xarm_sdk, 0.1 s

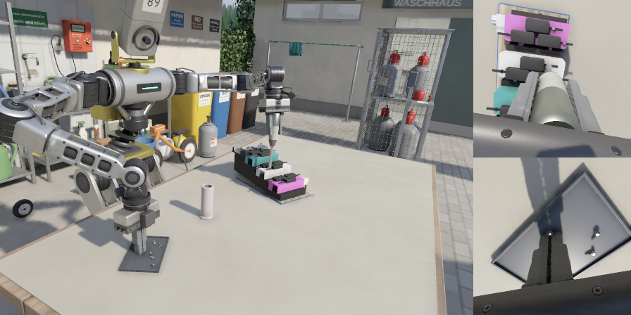R 406 -340 15, 5 0 -100, -1 100 0, 2. L 506 236 241, 15 -9 -98, -47 -88 0, 34. Base. Camera 963 -850 526, -46 83 -32, 86 51 7
right.set_servo_cartesian([406.4, -340.2, 15.5, 180.0, 2.8, -179.3])
right.set_gripper_position(12)
left.set_servo_cartesian([506.4, 235.9, 241.3, 179.8, -10.2, -28.2])
left.set_gripper_position(260)
base.move(0.0, 0.0, 0.0)

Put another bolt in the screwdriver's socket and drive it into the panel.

right.set_servo_cartesian([406.5, -340.5, 14.6, 180.0, 2.9, -179.4])
right.set_gripper_position(0)
left.set_servo_cartesian([506.4, 235.9, 237.4, 179.8, -10.2, -28.2])
left.set_gripper_position(183)
base.move(0.1, -0.1, 0.0)
